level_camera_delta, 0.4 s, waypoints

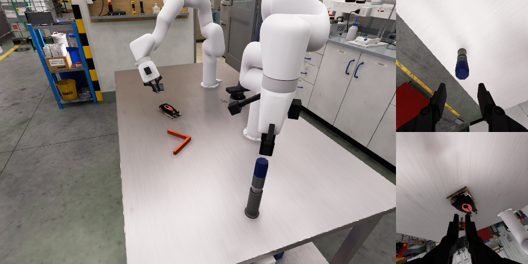R -243 532 1239, 40 82 -40, 91 -32 26, 11. L 180 349 475, 0 100 0, 29 0 96, 54. Camera 645, 0 56 83, 100 0 0

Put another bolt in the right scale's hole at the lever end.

R508512466466438514489 L500500500501500500500
